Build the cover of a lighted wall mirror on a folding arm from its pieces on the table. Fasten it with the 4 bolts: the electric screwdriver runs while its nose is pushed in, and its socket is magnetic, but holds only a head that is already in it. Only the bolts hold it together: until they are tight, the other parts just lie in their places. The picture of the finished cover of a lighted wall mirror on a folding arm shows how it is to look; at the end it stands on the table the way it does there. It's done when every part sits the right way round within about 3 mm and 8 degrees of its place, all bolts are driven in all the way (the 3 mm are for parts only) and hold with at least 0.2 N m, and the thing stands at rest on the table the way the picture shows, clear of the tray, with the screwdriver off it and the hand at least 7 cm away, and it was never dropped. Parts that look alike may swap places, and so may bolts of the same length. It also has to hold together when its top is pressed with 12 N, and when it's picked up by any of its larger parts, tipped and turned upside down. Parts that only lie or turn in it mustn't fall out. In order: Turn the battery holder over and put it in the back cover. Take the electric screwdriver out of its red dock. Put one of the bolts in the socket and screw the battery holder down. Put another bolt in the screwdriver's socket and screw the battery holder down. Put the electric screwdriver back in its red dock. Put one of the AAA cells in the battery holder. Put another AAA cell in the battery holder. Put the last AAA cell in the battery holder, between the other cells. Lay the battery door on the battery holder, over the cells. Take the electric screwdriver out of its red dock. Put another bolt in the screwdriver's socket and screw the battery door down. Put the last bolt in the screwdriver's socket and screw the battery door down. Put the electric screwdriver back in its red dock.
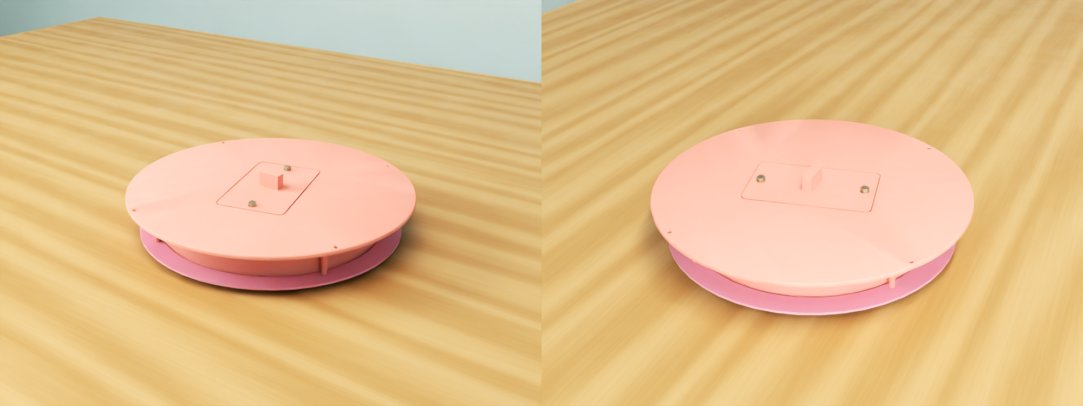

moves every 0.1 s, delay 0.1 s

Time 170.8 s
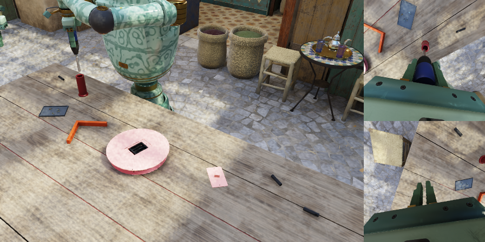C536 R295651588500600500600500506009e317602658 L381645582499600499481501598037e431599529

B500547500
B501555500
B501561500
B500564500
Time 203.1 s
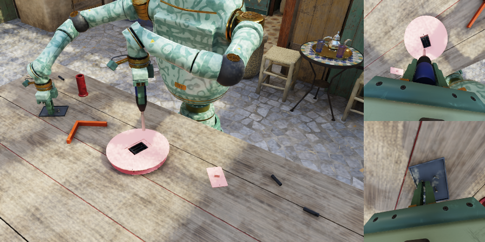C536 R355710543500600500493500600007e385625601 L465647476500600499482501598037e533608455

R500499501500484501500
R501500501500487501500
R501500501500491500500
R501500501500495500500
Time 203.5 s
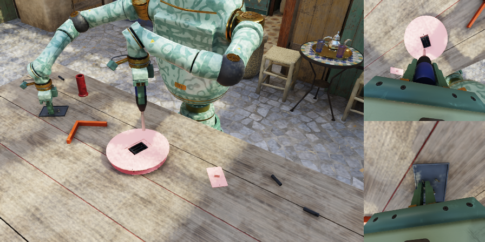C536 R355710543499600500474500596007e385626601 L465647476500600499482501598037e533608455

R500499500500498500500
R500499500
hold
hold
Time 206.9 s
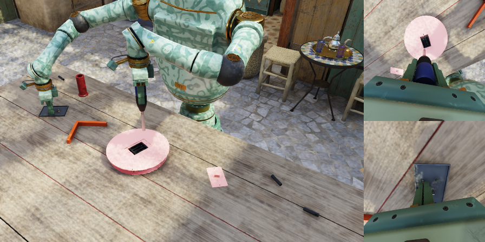C536 R355710543500600500469500595001e385626601 L465647476500600499482501598037e533608455

hold
hold
hold
hold
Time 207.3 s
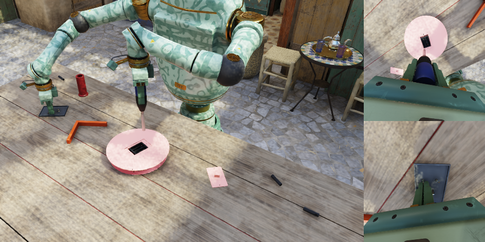C536 R355710543500600500469500595001e385626601 L465647476500600499482501598037e533608455

hold
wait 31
R501495500
R501488500
R502478499
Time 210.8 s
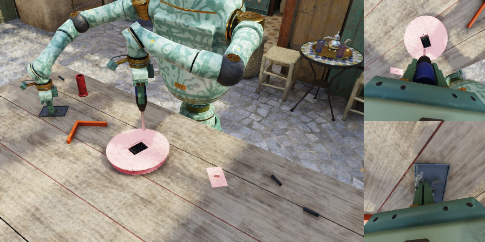C536 R355709543500600500469500595002e385626601 L465647476500600499482501598037e533608455

R505468499
R513462496
R522463493
R533475490497497500500
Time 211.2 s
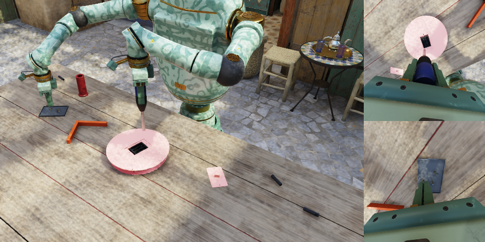C536 R359695542499600500469500595002e384619606 L465647476500600499482501598037e533608455

R543491487493493501500
R547501485487488504500
R547502484481483506500
R548501483477479507500e506497526
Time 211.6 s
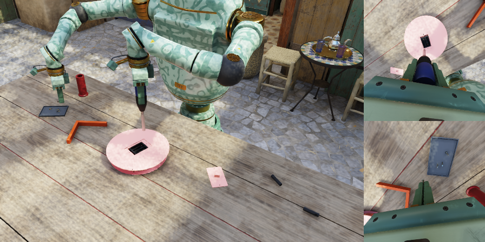C536 R374691537496599489460508591002e385618611 L465648476500600499482501598037e533608455

R549500483476478507500
R550498483477479507500
R551497483477479508500
R550498483477480511500
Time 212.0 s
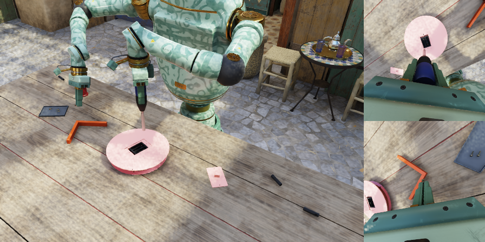C536 R394692530494590456433529568002e387618620 L465647476500600499482501598037e533608455

R551499484476482513500
R551499484476483514500 L498499503
R551498485477485516500 L494501507
R550497485477486517500 L487504514
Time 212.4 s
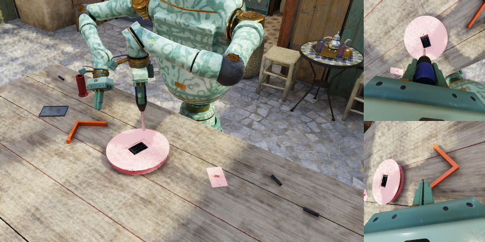C536 R418691521496565425410531532002e391630622 L465648477500600499482501598037e532608456

R551496484476487518500 L481507521
R549498481476488518500e520547488 L475509527
R546501477477490518500 L471509531
R535507471482492514500 L471509530e468508520
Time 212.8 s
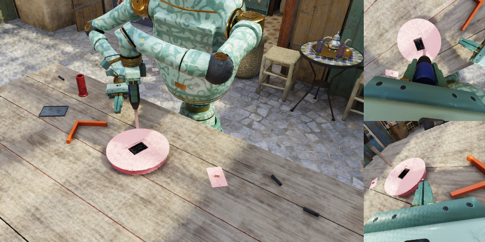C536 R436690515497539408402515509002e397644619 L457651484500600499482501598037e524609460

R521512468488494510500 L475507527
R510513473494497506500 L482505520
R504509482498499503500 L488503513
R501505491 L494501507
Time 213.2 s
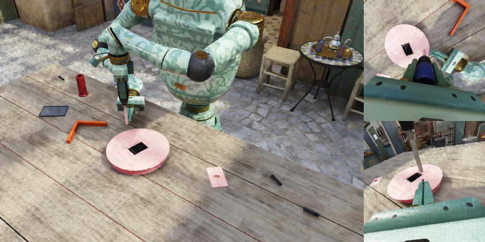C536 R446695502501519402400500499002e405658610 L446655495500600499482501598037e512611467

hold
R499500500500500500500
hold
hold
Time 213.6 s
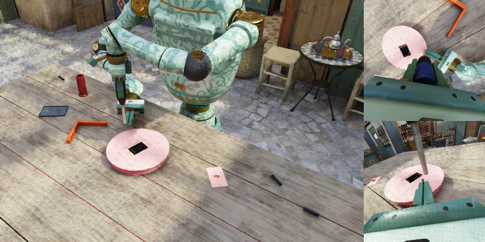C536 R447696499501519402400499499002e406659608 L444655497500600499482501598037e510612469

hold
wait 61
L502499502
L504499504
L506500505
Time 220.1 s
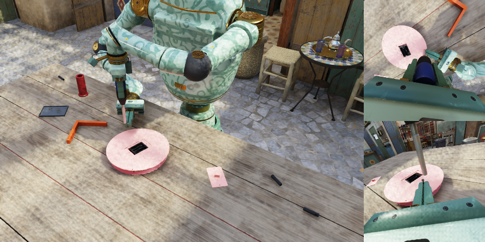C536 R446696499501519402400499499002e405659608 L445655498500600499482501598037e510612469

L506500505
L504501505
R501499501 L501502503
L500502501
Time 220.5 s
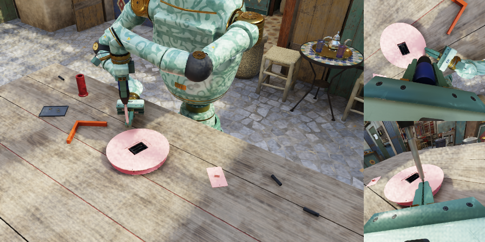C536 R446696499501519402400499499002e405659608 L447656500500600499482501598037e511612468

L499500499
L500499499
L501499499
L502499500
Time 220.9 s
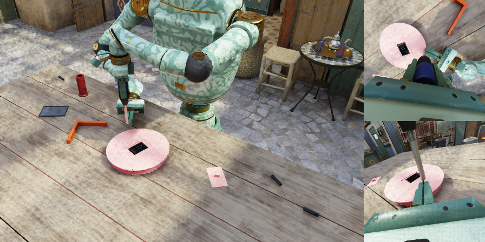C536 R446696500501519402400499499002e405659608 L446657499500600499482501598037e511613468

hold
L502498501
L501498502
L500499503
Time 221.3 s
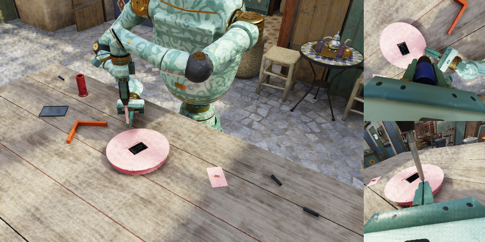C536 R446696500501519402400499499002e405659608 L447657499500600499482501598037e511613468

L499499502
hold
L499498499
L499499499
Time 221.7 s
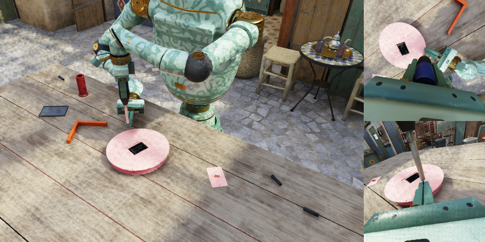C536 R446696500501519402400499499002e405659608 L447657500500600499482501598037e511613468

L500499499
L501499499500489500500e501499499
L501498500500466500500
L501498501500449500500
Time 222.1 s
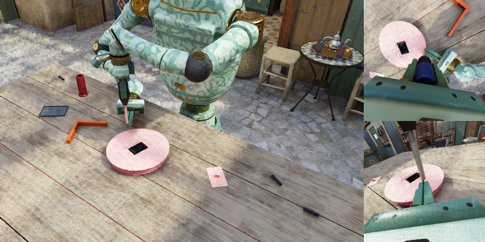C536 R447696500501519402400499499002e405659608 L446657499500600499469500595037e511613468

L501498501500443500500e502481498
L502499500500442500500
L502500500500442500500
L501500500500455500500
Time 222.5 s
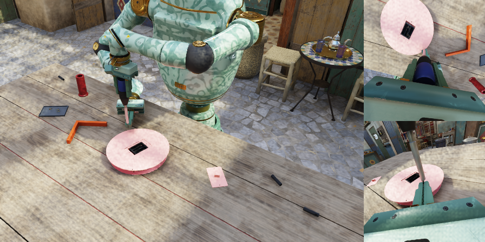C536 R446696500501519402400499499002e406659608 L447657499500600500408500539037e512604467

hold
L500499500500498501500
L501499500500503501500
hold
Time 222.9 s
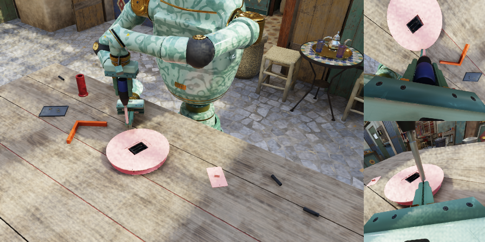C536 R446696500501520402400499499002e406659608 L447657499500600500401500513037e512599467

R500499500499500500500
hold
hold
hold
L500499501500508499500
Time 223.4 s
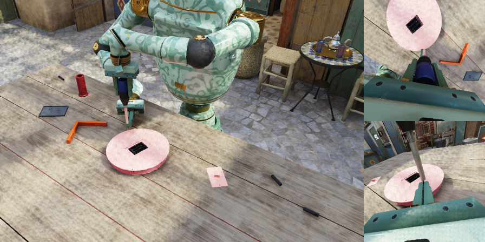C536 R446696499501519402400499499002e406659608 L447657499499600500401499514037e512600467

L500499501500527499500e499513500
L500499501500545500500
L500499500500554501500
L500499501500557500500
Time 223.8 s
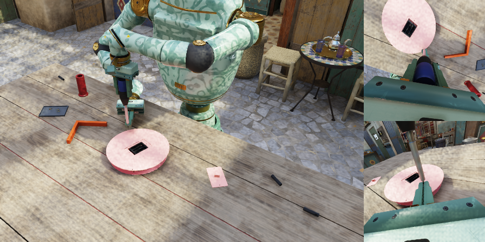C536 R446696499501519402400499499002e406659608 L447657499500600500413500549037e512604467

L500500502500558500500e498522503
L500500502500548500500
L500500501
L501499500500502500500
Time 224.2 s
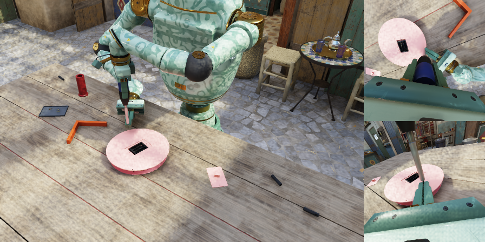C536 R446696500501519402400499499002e406660608 L447657499500600499479501598037e511613468

hold
hold
L500499500
hold
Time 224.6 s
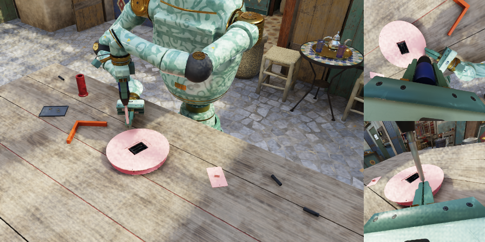C536 R446696499501519402400499499002e406660608 L447657499500600499477501597037e511613468

hold
hold
L499499499
L499499498
L501498498
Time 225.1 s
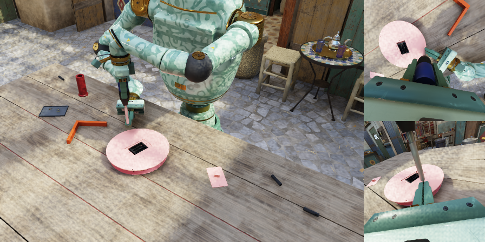C536 R446696499501519402400499499002e406660608 L446657499501600500477500597037e511612468

L503498500
L503499501
L502499503
L500499503
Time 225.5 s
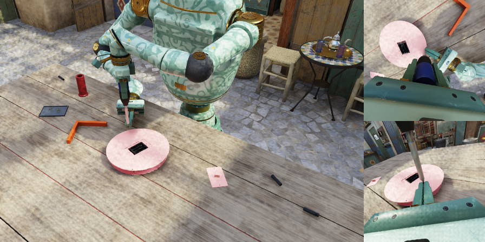C536 R446696499501519402400499499002e406660608 L447657499500600499477501597037e512612468

L499499503
L499499502
L498499501
L498499500
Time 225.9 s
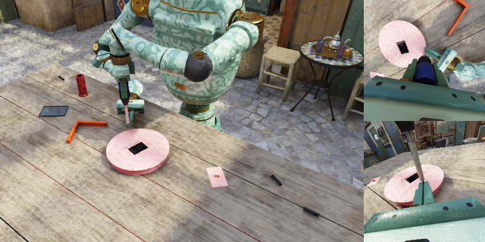C536 R446696500501519402400499499002e406660608 L447657500500600499477501597037e511612468

L499499499
L500498498
L501498498500492501500
L502499500500472501500e502493498
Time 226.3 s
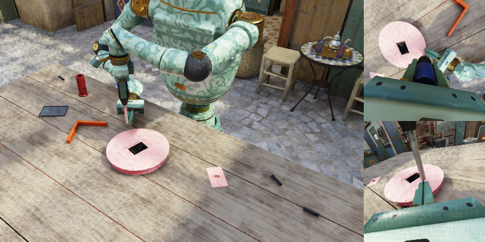C536 R446696499501519402400499499002e406660608 L446657499500600499477501597037e511612468

L502499501500455500500
L502499500500447500500
L501500499500444500500e501481498
L502500500500442500500
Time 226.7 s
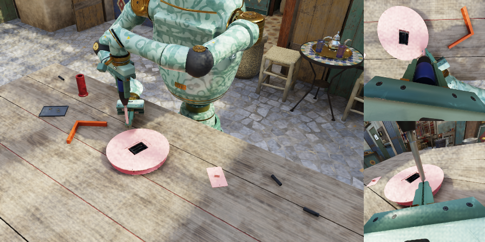C536 R446696500501519402400499499002e406659608 L447657499500600500427500568037e512606467

L502500501500452500500
L501499501
L500500500500497500500
L500500500
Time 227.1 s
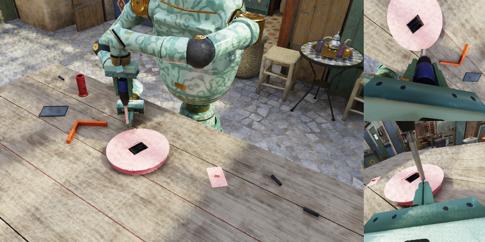C536 R446696500501519402400499499002e406660608 L447657499500600500401500511037e512599467

hold
L501499500500501500500
hold
hold
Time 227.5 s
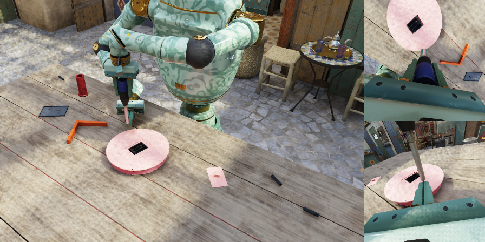C536 R446696499501519402400499499002e406660608 L447657499500600500401500513037e512600467

L500500501
L500500501500501500500
L500499501500517500500
L500499501500538500500e500517500
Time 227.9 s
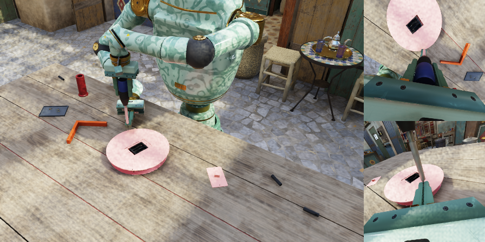C536 R446696499501519402400499499002e406660608 L447657499500600500403500523037e512601467

L500499501500551500500
L500500501500555500500
L500500501500557500500e499522502
L500499501500556500500
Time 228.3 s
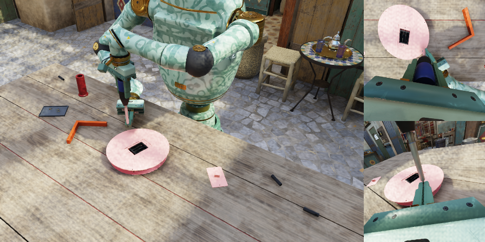C536 R446696499501519402400499499002e406659608 L447657499500600499440501580037e512607467

L500499501500536500500
L500500500500511501500
L500499500500499501500
L500499500
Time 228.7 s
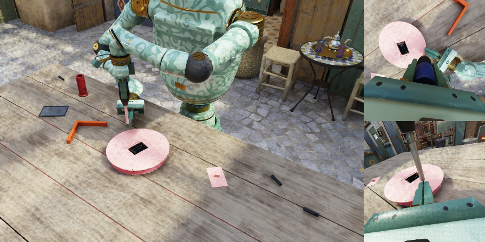C536 R446696499501519402400499499002e406659608 L447657499500600500478500598037e511613468

hold
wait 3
L500499500
L499498499
L500498498
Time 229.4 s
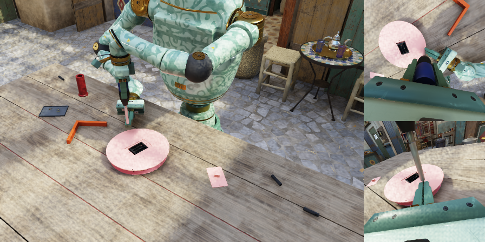C536 R446696499501519402400499499002e406659608 L447657499500600500477500597037e511613468

L501499499
L502500501
L502499502
L502499503
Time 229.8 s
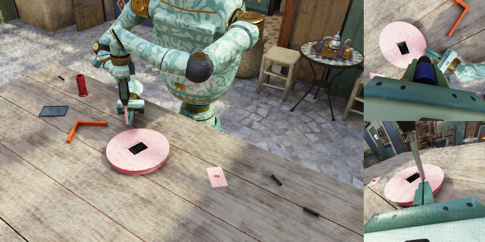C536 R447696499501519402400499499002e406659608 L447657499499600499477500597037e512613468

L501499503
L500499502
L498499501
hold
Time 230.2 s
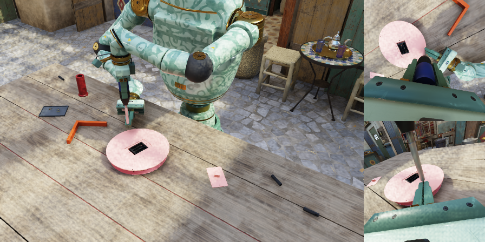C536 R446696500501519402400499499002e406659608 L447657500500600499477501597037e511612468

L498498500
L499498499
L500498498
L502499499500486500500
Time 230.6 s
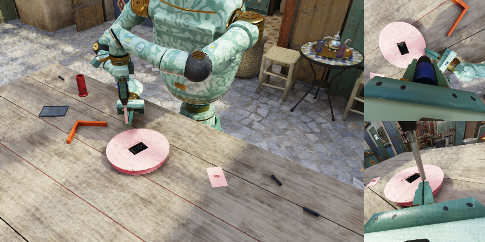C536 R446696499501519402400499499002e406659608 L446657499499600499477500597037e511613468

L502499500500466500500e501489498
L502499501500451500500
L501499501500445500500
L501499500500443500500e500481499
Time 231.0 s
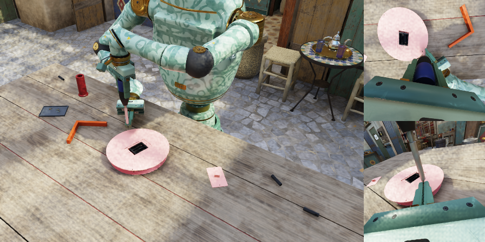C536 R446696500501519402400499499002e406659608 L447657499500600499423500563037e512605467

L501499500500443500500
L501499500500460500500
L501499501500485500500
L501499501500500500500
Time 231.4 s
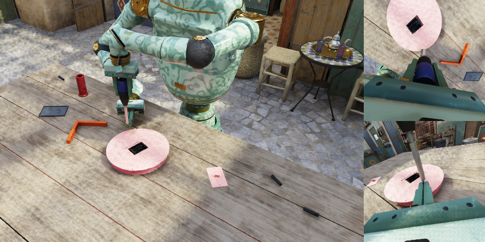C536 R446696499501519402400499499002e406659608 L447657499500600500401500512037e512600467

hold
hold
hold
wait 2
L500499500500511500500
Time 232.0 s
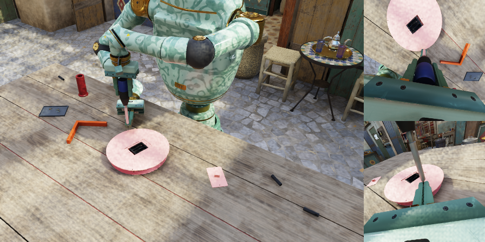C536 R446696499501519402400499499002e406659608 L447657499500600500401500514037e512600467

L500499501500532500500
L500500501500548500500e499520500
L500500501500555500500
L500500501500557500500
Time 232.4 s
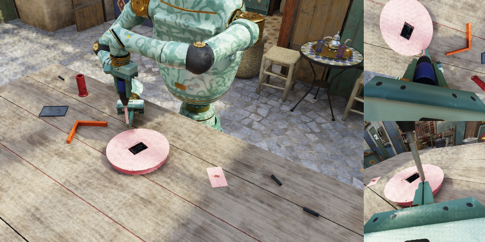C536 R446696500501519402400499499002e406659608 L447657499500600500421500561037e512605467

L499500501500558500500e498522504
L500500501500543500500
L500500501500517500500
L501499501500501500500
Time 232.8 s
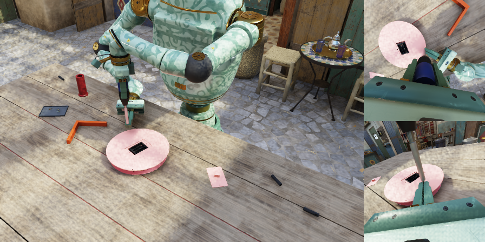C536 R446696500501519402400499499002e406659608 L446657499500600499479500598037e511613468

L501499500500497500500
hold
hold
hold
L500499501
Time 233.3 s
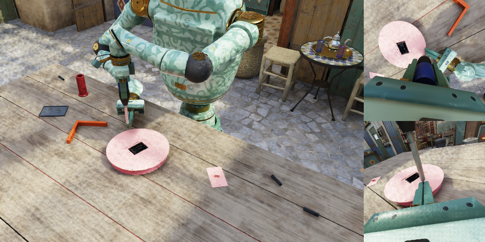C536 R446696499501519402400499499002e406659608 L447657499500600500477500597037e511613468

L500499501499494500500
L501499500499475500500
L501499500500456500500e502486497
L501499499500447500500
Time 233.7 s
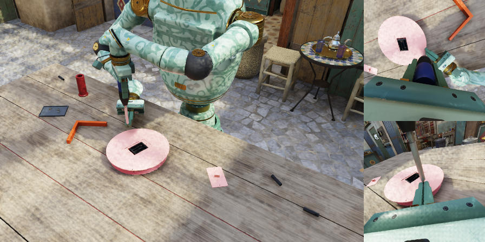C536 R446696499501519402400499499002e406659608 L447657499500600499453501588037e511611468

L501499500500444500500
L501499500500442501500e502480499
L501499500500450501500
L501499500500475500500
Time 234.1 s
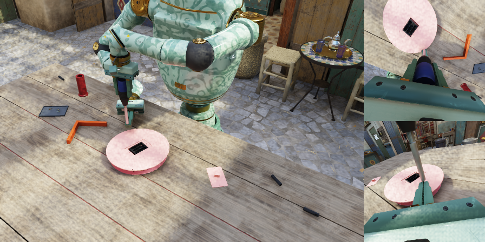C536 R446696499501519402400499499001e406659608 L447657499500600499403500524037e512602467

L501499501500496500500
L500499501
hold
hold
